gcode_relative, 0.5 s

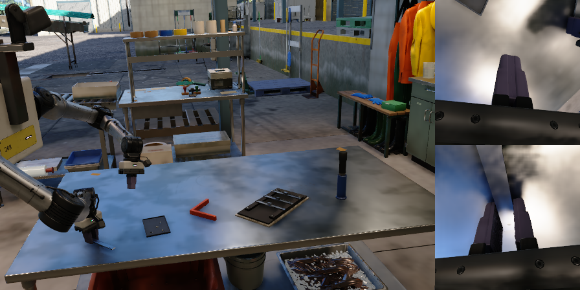R 258 70 16, 0 0 -100, -47 -88 0, 17. L 370 266 149, 0 -39 -92, -68 -68 28, 0. Base. Camera 941 -1253 819, -12 94 -31, 99 11 -5

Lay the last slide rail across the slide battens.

T1 G91 G1 X0.0 Y0.0 Z8.0 A0.0 B0.0 C0.0 S0.4
T2 G91 G1 X4.0 Y-8.0 Z5.9 A-0.8 B1.3 C1.6 S40.0
